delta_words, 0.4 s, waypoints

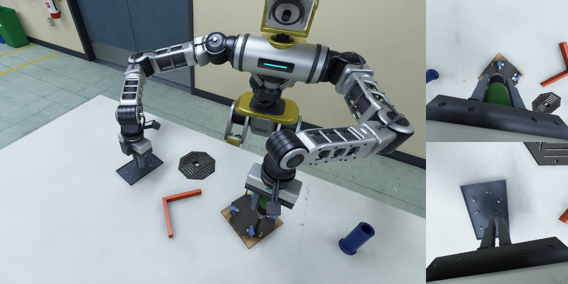R -243 614 538, -2 100 -3, 82 0 -57, 8. L 147 501 297, -1 100 -1, -88 0 48, 36. Base. Camera 658, 3 68 73, 100 -4 0

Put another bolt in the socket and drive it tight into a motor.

R right 0 tipaway 0 open 1 L right 3 down 6 near 1 tipleft 1 close 10 B500500500
